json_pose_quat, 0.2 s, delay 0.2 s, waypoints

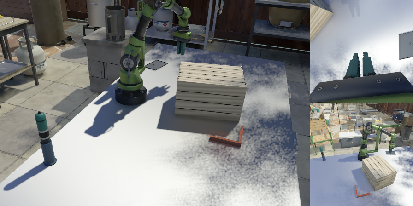R 177 321 174, 1 -1 -100, -94 33 -1, 13. Camera 542 -1176 745, -28 81 -51, 94 34 3
{"arm": {"position": [0.177, 0.321, 0.174], "rotation": [0.000, -0.578, 0.816, -0.006], "gripper": 0.013}}

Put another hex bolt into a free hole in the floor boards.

{"arm": {"position": [0.111, 0.383, 0.129], "rotation": [0.003, -0.900, 0.436, -0.004]}}
